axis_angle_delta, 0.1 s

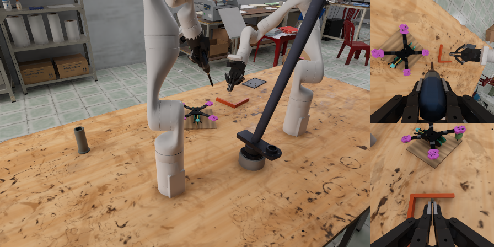R 458 -290 844, -22 58 -79, 97 20 -13, 2. L 378 -34 1064, 10 -46 -88, 27 -84 47, 34. Camera -542 664 1433, 72 -47 -52, -55 -84 0

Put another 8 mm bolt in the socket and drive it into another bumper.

right position: -1.5 4.1 -0.2; rotation: 0.92 -0.22 0.32 7.8; gripper: 0.0
left position: 0.0 0.0 0.1; gripper: 2.4
